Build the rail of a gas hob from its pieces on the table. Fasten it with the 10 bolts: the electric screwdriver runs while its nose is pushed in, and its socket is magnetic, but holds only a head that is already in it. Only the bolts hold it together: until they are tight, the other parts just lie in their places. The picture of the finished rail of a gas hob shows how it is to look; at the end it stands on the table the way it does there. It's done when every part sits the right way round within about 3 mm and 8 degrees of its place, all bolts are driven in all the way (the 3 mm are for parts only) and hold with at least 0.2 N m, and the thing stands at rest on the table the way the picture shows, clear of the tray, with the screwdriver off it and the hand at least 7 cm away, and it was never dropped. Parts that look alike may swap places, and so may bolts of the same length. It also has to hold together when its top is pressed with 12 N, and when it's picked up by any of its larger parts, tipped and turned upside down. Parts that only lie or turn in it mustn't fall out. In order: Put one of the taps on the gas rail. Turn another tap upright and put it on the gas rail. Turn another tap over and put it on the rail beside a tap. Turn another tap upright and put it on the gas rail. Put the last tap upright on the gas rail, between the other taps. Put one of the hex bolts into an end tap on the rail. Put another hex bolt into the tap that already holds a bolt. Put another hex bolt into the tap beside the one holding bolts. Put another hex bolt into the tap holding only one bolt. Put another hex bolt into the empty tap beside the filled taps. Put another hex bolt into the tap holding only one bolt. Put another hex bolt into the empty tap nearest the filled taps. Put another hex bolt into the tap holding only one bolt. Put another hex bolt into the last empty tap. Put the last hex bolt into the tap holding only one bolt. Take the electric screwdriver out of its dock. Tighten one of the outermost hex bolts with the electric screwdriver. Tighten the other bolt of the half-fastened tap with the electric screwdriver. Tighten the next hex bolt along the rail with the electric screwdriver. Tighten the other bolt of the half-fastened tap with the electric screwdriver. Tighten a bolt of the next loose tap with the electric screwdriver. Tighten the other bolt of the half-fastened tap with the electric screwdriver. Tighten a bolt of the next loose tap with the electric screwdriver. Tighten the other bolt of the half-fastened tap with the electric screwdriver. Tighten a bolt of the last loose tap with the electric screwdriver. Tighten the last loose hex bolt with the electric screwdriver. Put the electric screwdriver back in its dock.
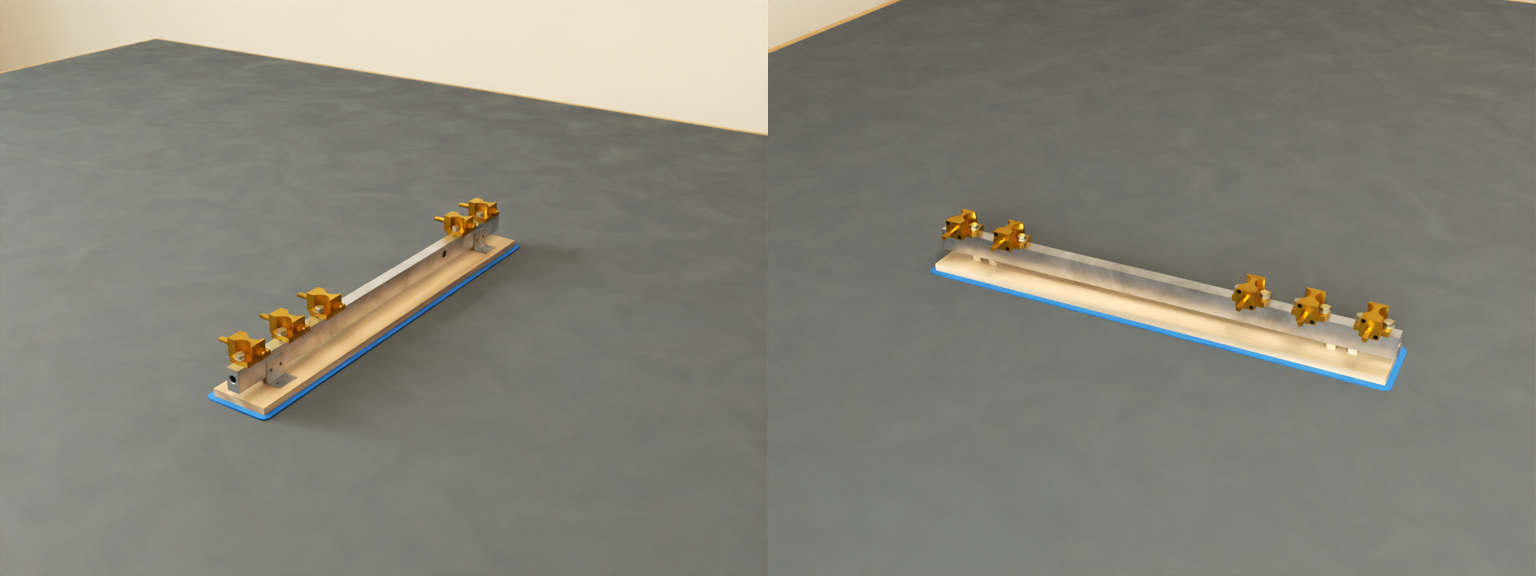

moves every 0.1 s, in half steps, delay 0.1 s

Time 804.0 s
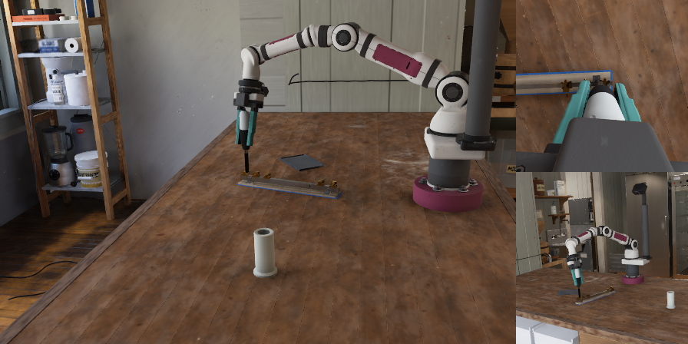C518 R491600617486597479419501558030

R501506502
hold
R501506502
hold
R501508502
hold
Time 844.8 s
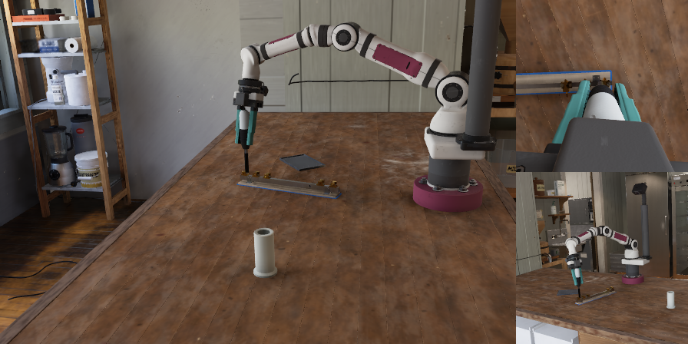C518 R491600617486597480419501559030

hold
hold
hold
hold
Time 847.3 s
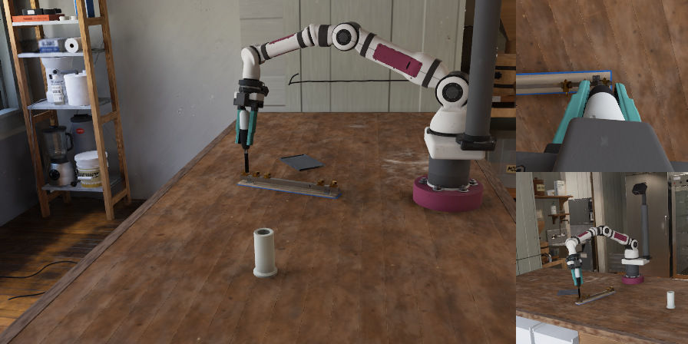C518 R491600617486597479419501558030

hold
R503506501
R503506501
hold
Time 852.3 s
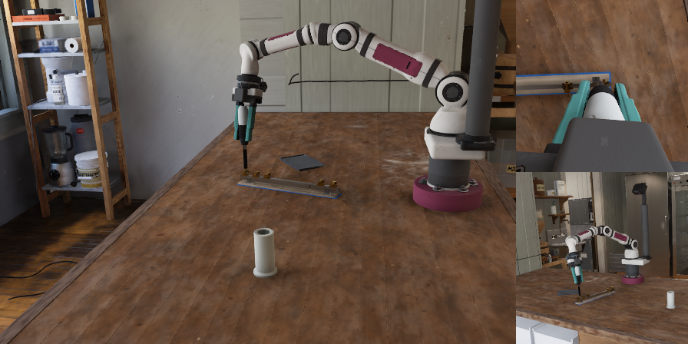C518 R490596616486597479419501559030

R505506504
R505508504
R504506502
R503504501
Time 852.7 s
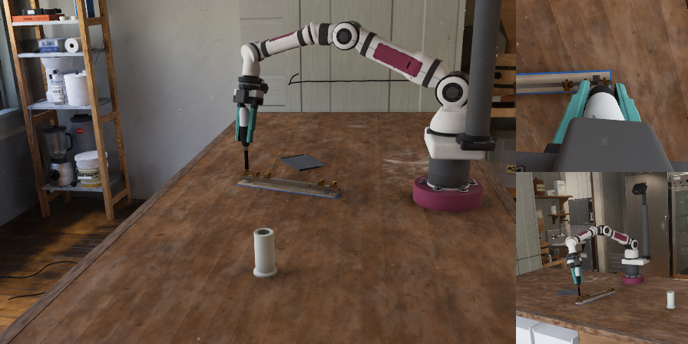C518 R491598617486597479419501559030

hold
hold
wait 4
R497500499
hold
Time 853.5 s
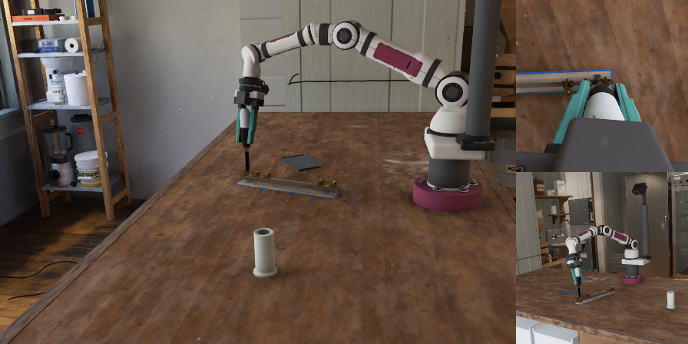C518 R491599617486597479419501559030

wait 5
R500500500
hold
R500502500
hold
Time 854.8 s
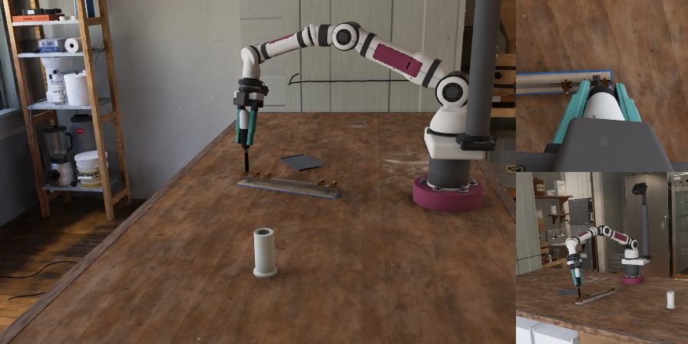C518 R491600617486597479419501559030

R501502502
hold
hold
hold
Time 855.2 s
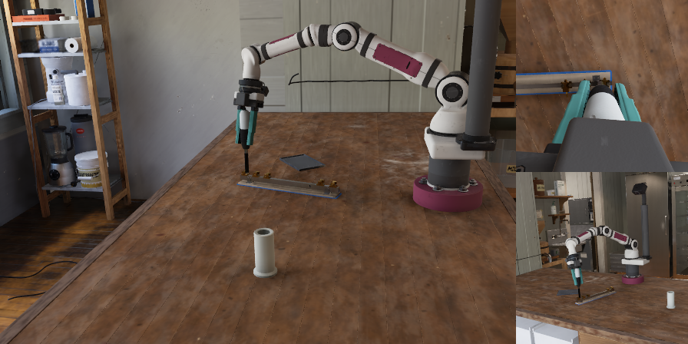C518 R491600617486597479419501559030

R500502500
hold
hold
hold
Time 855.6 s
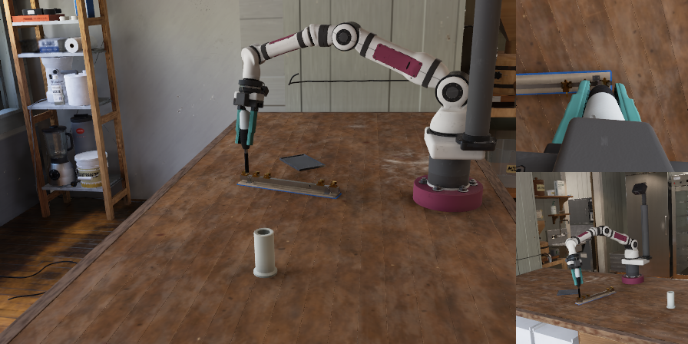C518 R491600617486597479419501559030

hold
R501502502
hold
R504500502
hold
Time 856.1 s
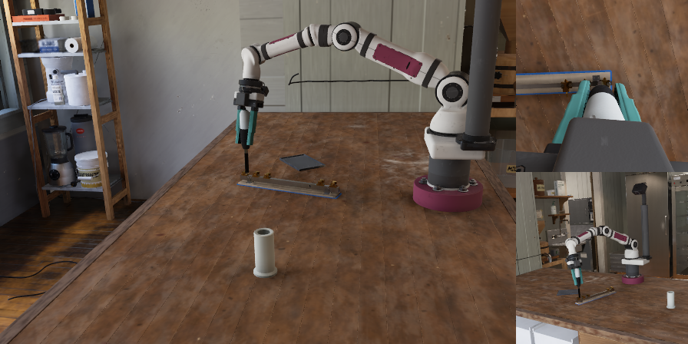C518 R491600617486597479419501559030

hold
R500502500
hold
hold
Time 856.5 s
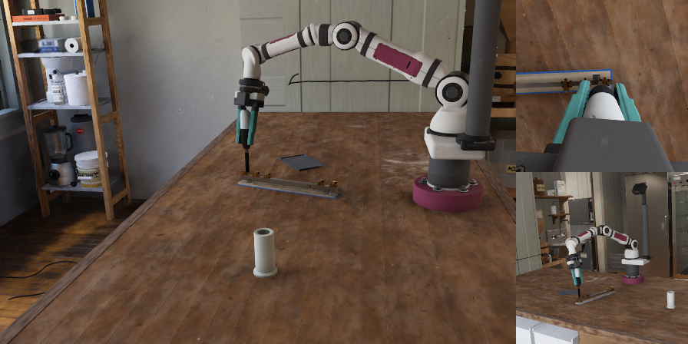C518 R491600618486597479419501559030

hold
hold
hold
hold
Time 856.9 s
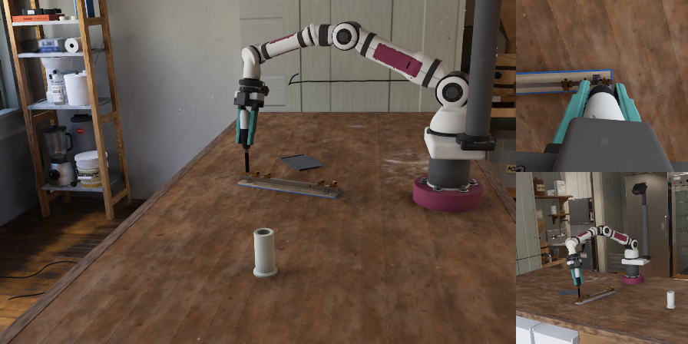C518 R491600618486597479419501559030

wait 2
R500506500
R500508500
hold
R500506500
R500508500
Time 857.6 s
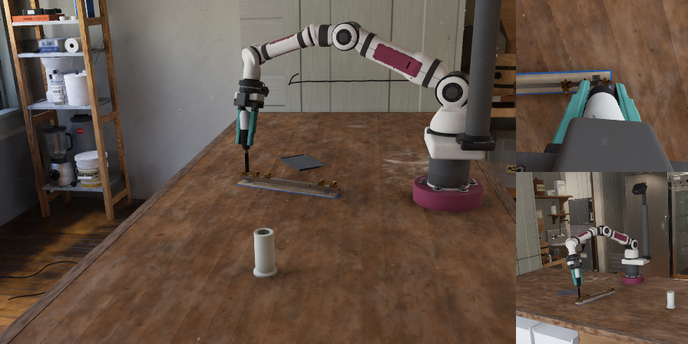C518 R491600618486597479419501559030

hold
R501508502
hold
R501510502
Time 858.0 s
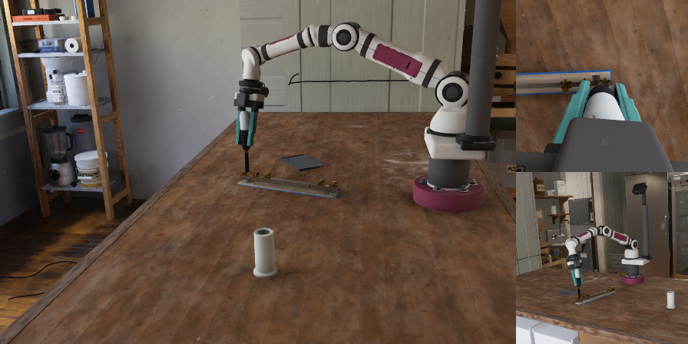C518 R491600618486597479419501559030

hold
hold
hold
R502510499
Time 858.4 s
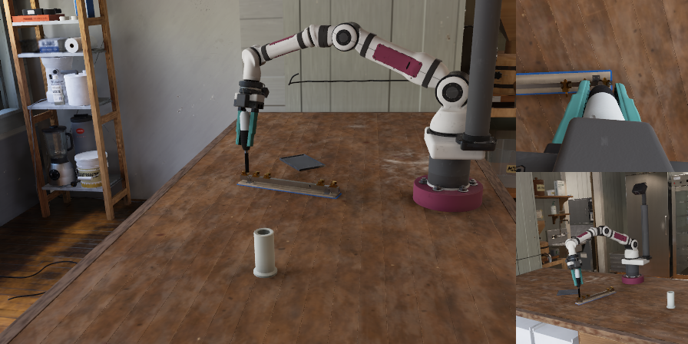C518 R491601618486597479419501559030

hold
hold
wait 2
R501512502
hold
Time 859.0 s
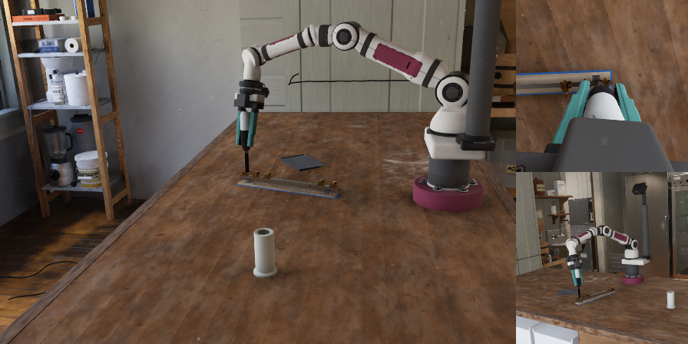C518 R491601617485597479419500559030

hold
R500510500
hold
hold
hold
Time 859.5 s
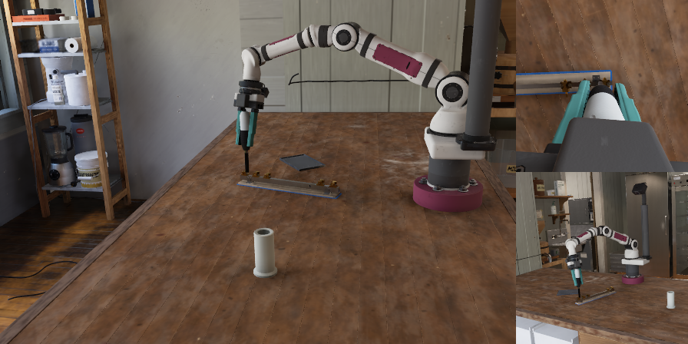C518 R491601618486597479419501559030

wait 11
R501512502
hold
hold
hold
hold
R500508500
R501504502
R501498502
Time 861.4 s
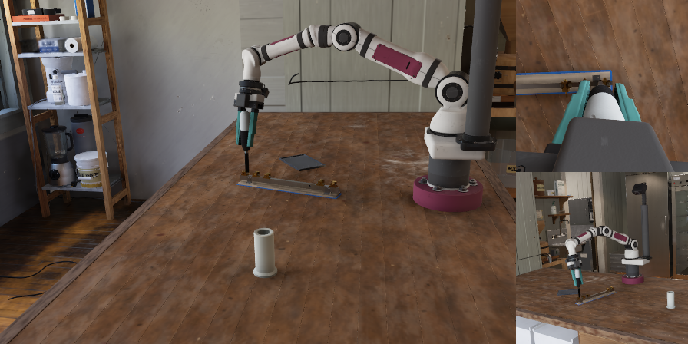C518 R491601618486597479419501559030

R501494502500500500500
R501490502
R501488502
R500484500
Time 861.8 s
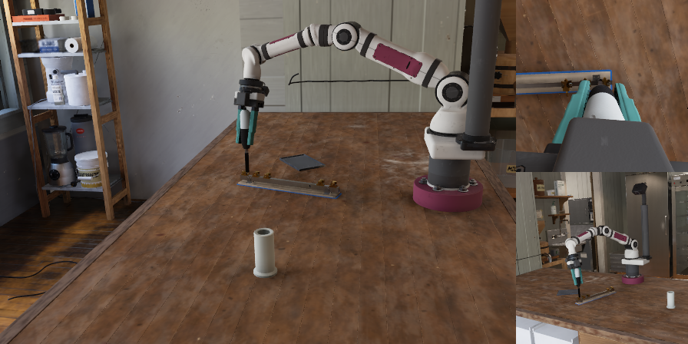C518 R491599618486597479419501559030

R500482500
R498484497
R496492493502500499500
R495498492
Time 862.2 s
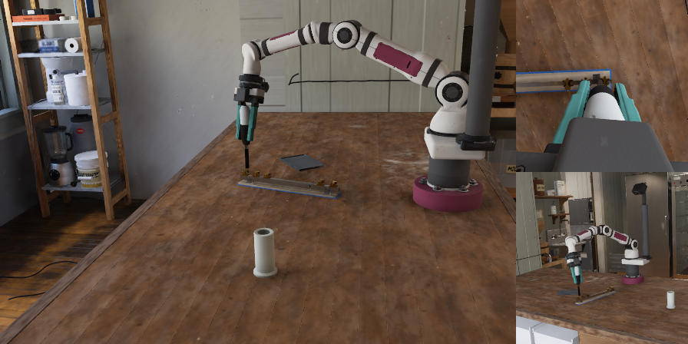C518 R491596618486597479419501559030

R497500495
hold
hold
hold
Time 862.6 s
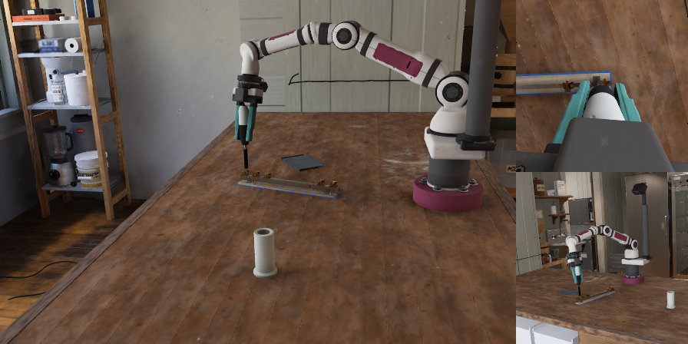C518 R491596617486597480419501559030

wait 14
R501500502
R504502502
R505506504
R505508504
R502508503
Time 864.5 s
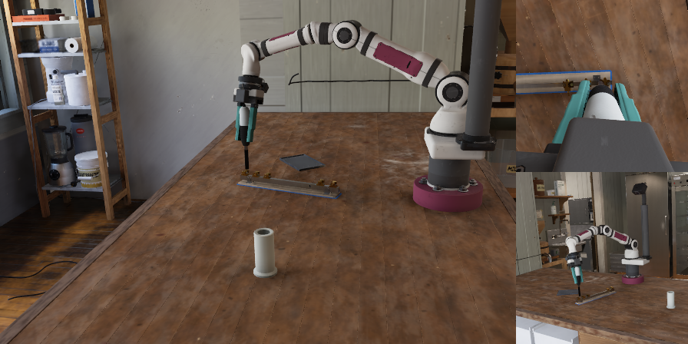C518 R491597617486597480419501559030

R500504500
hold
hold
R500500500
hold
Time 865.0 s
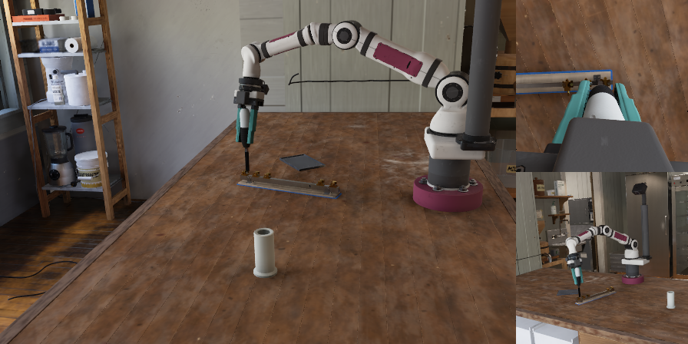C518 R491599617486597480419501559030

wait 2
R500500500
R500502500
R500504500
hold
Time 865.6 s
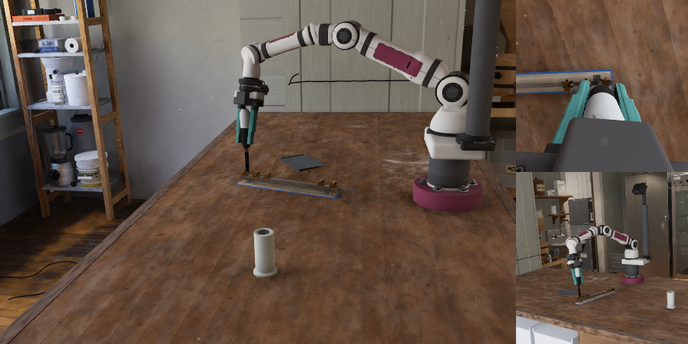C518 R491599617486597480419501559030

hold
R500500500
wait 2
R500500500
hold
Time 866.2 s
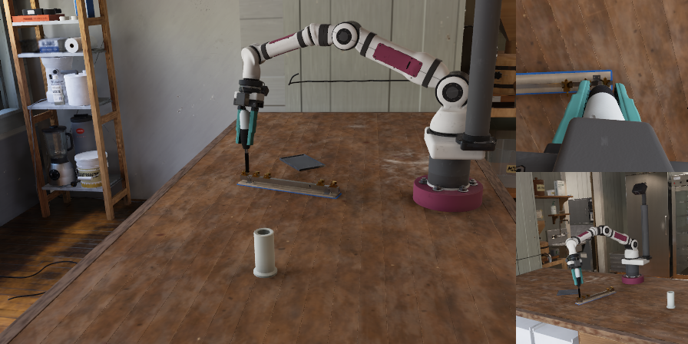C518 R491600617486597480419501559030

hold
R502502499
hold
hold
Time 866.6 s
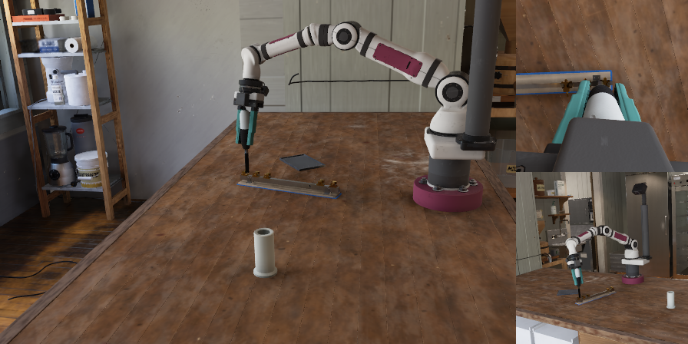C518 R491600617486597480419500559030

hold
hold
hold
R506500501
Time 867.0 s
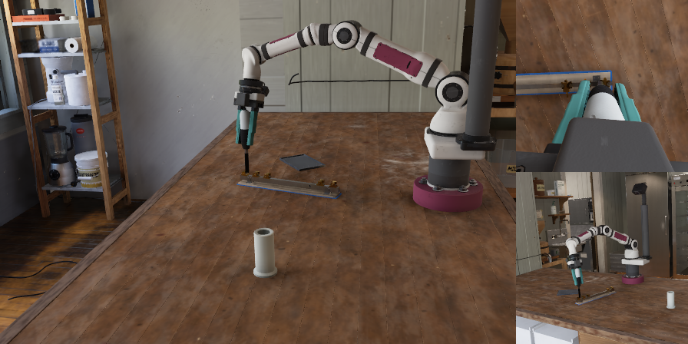C518 R491600617485597480419500559030

R508500502
hold
hold
hold
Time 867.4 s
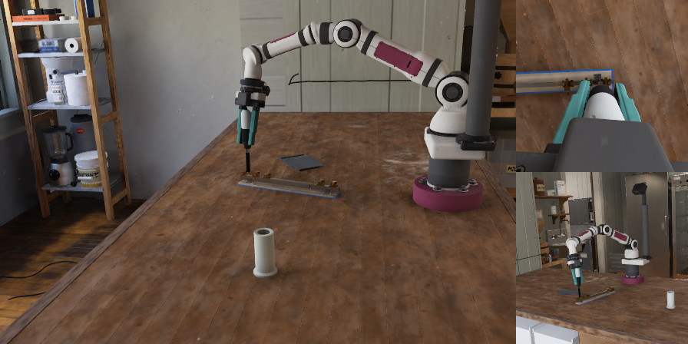C518 R492600617486597480419500559030

hold
R502500499
hold
hold
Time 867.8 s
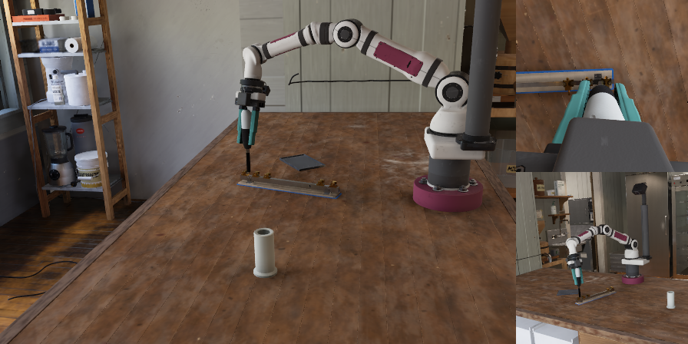C518 R492600617486597480419500559030

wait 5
R500496500
R500494500
R500492500
R500492500
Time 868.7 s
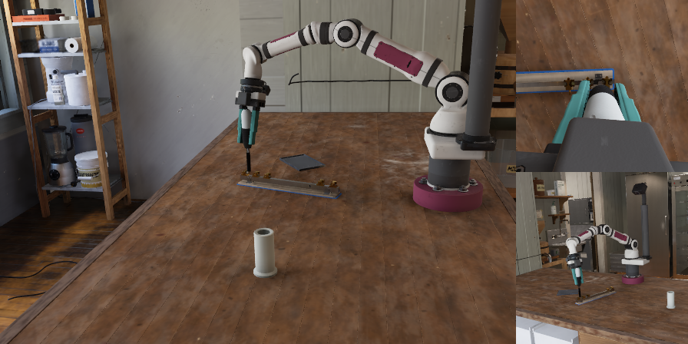C518 R492599617486597480419501559030

R498492501
R498490501
R500490500
R494492499
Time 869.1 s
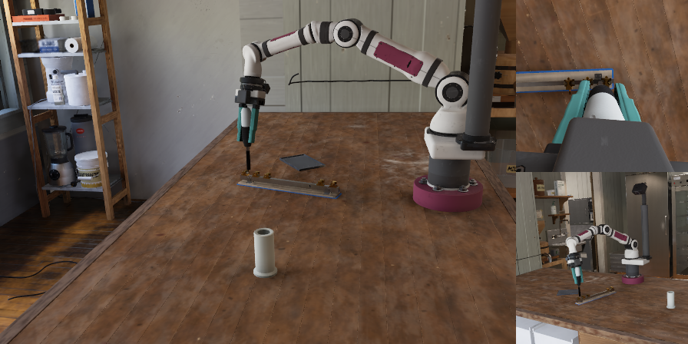C518 R492598617486597480419501559030

R487494494
R486496492
R491498496500500500500
hold
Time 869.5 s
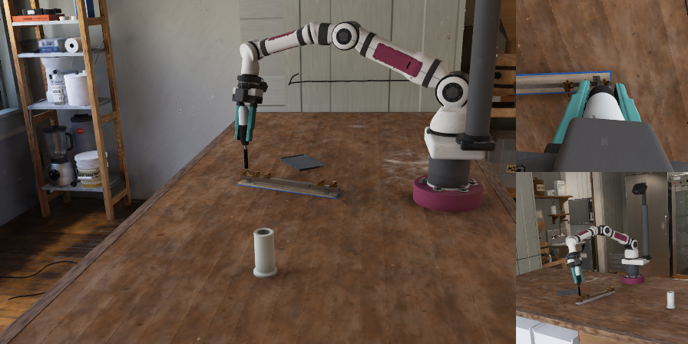C518 R490597616486597480419501558030

hold
hold
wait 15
R504500502
R505504504
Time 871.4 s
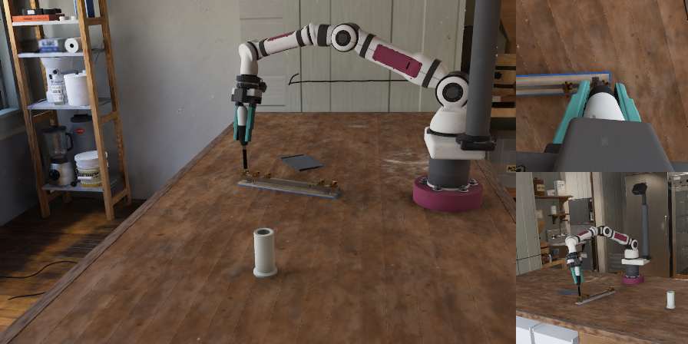C518 R490597616486597480419501559030

R506508506
R505510504
R504506502
R503504501
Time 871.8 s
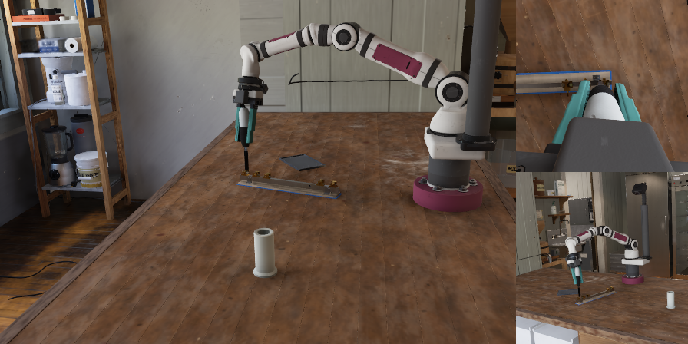C518 R491598617486597479419501559030

hold
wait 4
R500500500
R500502500
R500502500
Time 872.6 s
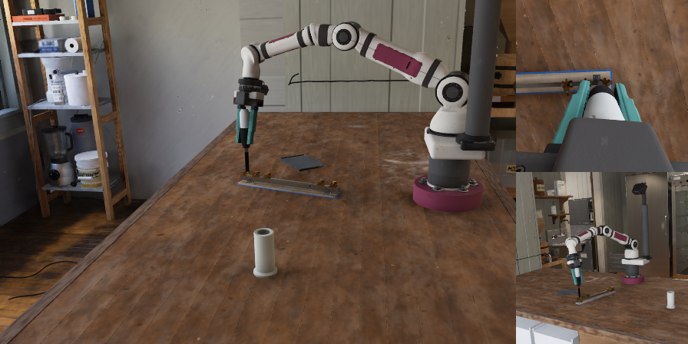C518 R491599617486597480419501559030

R500502500
R500502500
R500502500
hold
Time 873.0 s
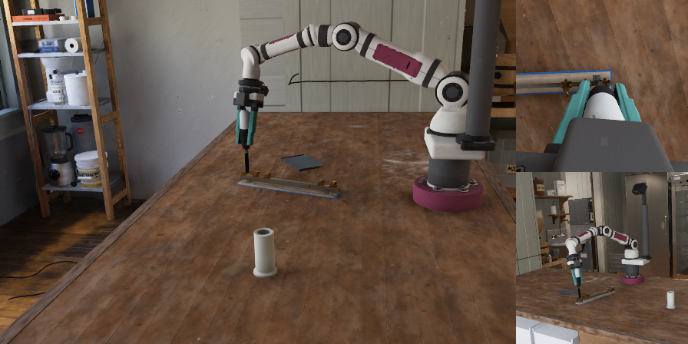C518 R491600617486597479419501559030

hold
hold
hold
hold
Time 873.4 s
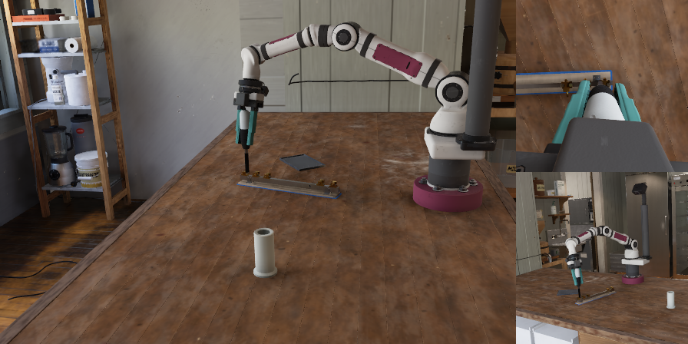C518 R491600617486597479419501559030

hold
hold
hold
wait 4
R501500502
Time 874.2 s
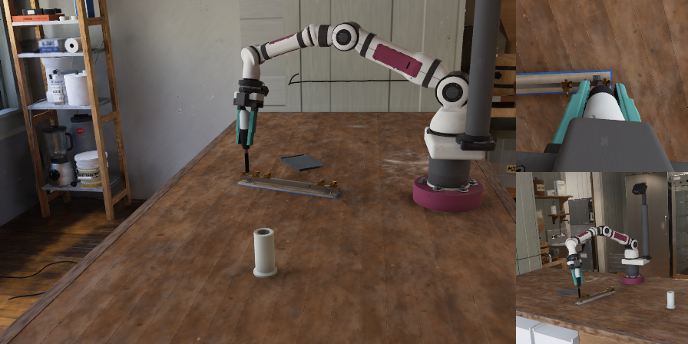C518 R491600617486597479419501559030

hold
hold
hold
hold
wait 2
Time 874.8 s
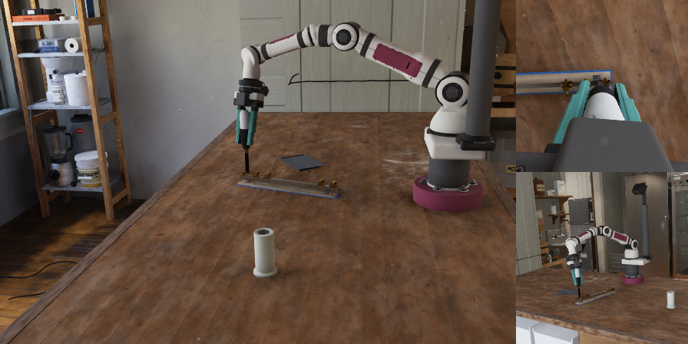C518 R491600617486597479419501559030

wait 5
R501502502
R501504502
R500506500
R500508500
hold
hold
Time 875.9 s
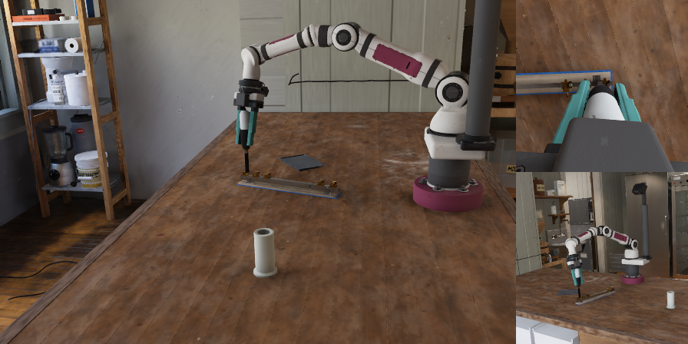C518 R491600617486597479419501559030

R501506502
hold
R500506500
hold
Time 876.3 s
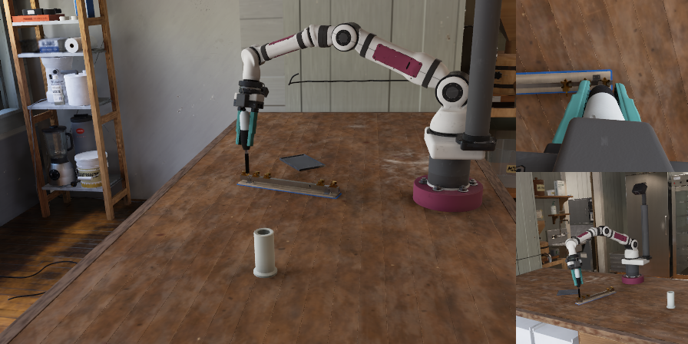C518 R491600618486597479419501559030

R500506500
R500506500
R500508500
hold
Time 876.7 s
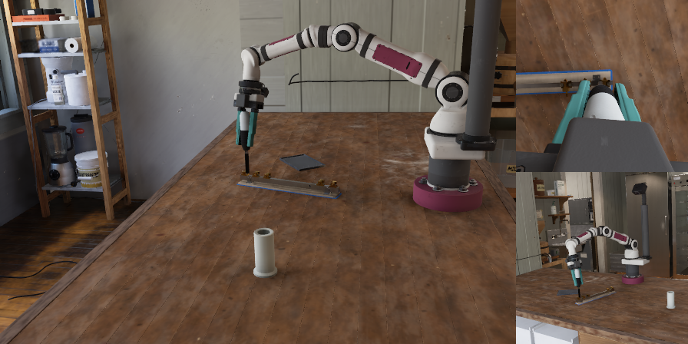C518 R491601618486597479419501559030

hold
hold
R500508500
hold
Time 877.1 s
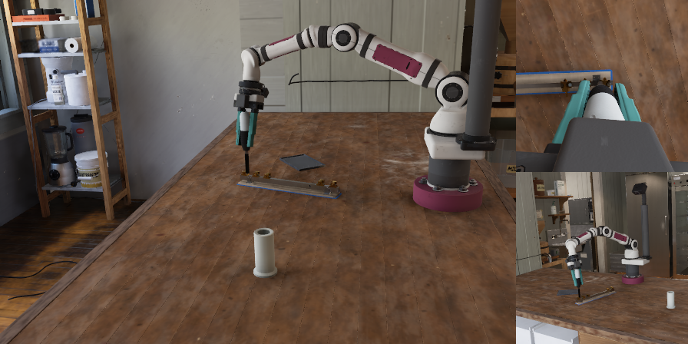C518 R491601618486597479419501559030

hold
hold
hold
hold
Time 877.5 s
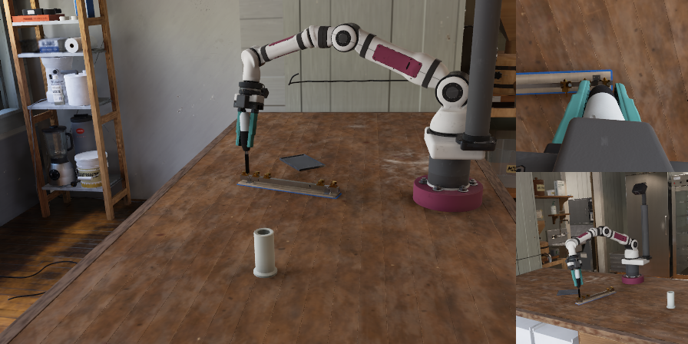C518 R491601618486597479419501559030

hold
hold
hold
R500508500
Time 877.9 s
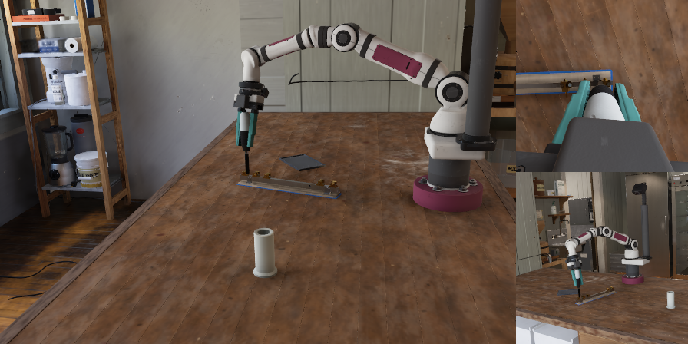C518 R491601618486597479419501559030

R500510500
hold
hold
R500508500
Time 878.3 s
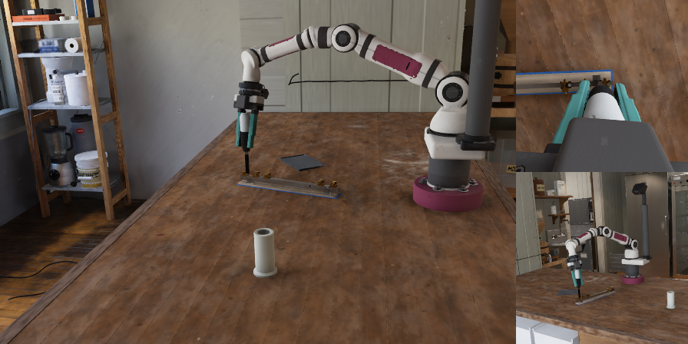C518 R491602618486597479419501559030

R500510500
hold
hold
hold
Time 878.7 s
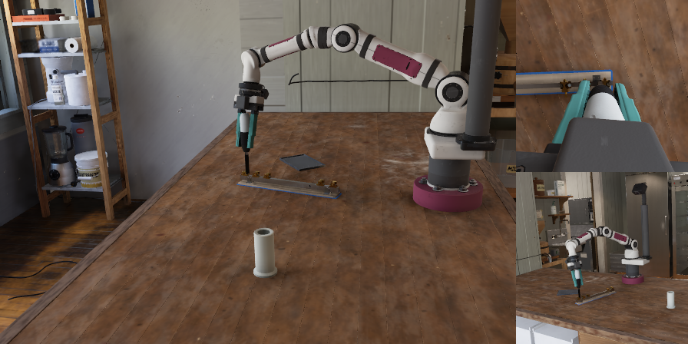C518 R491602618486597479419501559030

R500510500
hold
R500510500
hold
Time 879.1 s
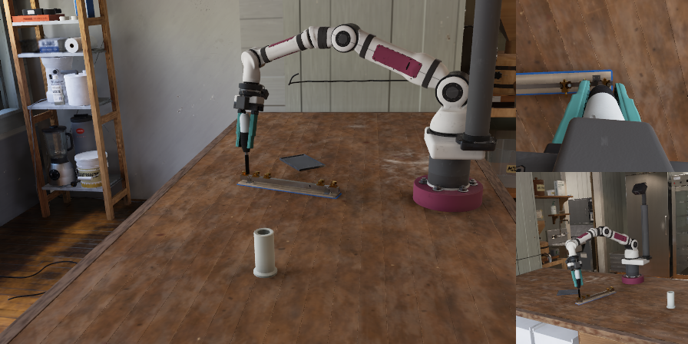C518 R491602618486597479419501559030

hold
hold
hold
hold
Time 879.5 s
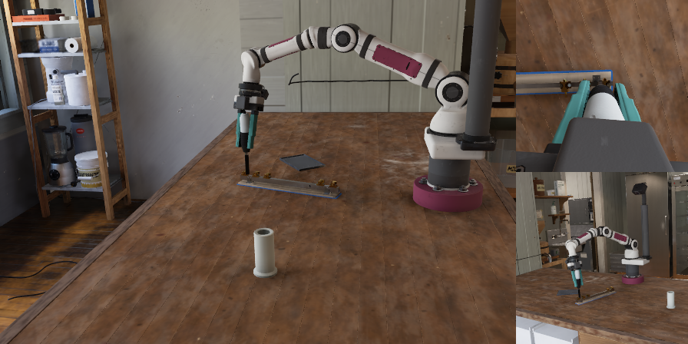C518 R491602618486597479419501558030

hold
R500510500
hold
hold
